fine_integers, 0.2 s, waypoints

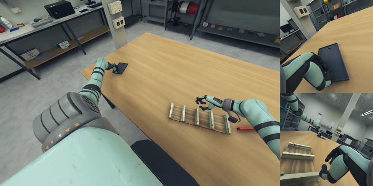R 519 33 49, -30 43 -85, 26 89 36, 4, tips 15 28 91, 15 52 92, 5 36 63. L 441 706 1, 22 -26 -94, -67 -74 5, 3, tips 15 -28 90, 15 -51 91, 5 -36 62. Base. Head 43 48. Camera 123 56 582, 37 46 -81, 68 -73 -10
51886,3297,4859,-2780,-27036,-5852,379,1463,2751,9064,1515,5151,9168,512,3629,6259,44124,70631,81,27467,-10549,4496,343,1475,-2752,9024,1525,-5084,9141,492,-3627,6216,0,0,0,7591,8376

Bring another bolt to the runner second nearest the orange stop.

51894,3310,4853,-2777,-27032,-5860,403,1447,2687,8984,1483,5161,9208,507,3644,6197,44077,70598,-148,27451,-10538,4478,274,1483,-2789,9025,1517,-4993,9250,489,-3612,6138,0,-6,0,7587,8376
